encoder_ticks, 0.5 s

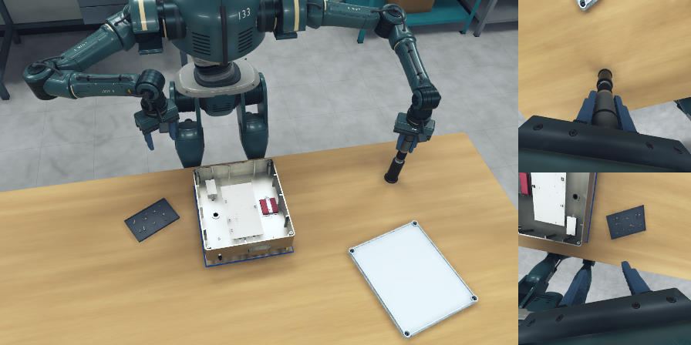R joints 73 61 -71 134 87 -99 46, 325 -215 1023, 0 0 -100, 43 -90 0, 60. L joints 48 82 -59 85 85 -78 -28, 396 547 927, 1 1 -100, -50 -87 -1, 30. Torso joints 457. Base. Camera 1214 -155 1978, -60 16 -79, 21 98 4
2876,2739,1240,3570,3036,926,2575,60,2588,2980,1373,3011,3016,1162,1728,30,457,0,0,2048

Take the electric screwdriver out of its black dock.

2875,2740,1240,3571,3036,927,2574,60,2612,2997,1395,3031,3025,1116,1730,0,457,0,0,2048
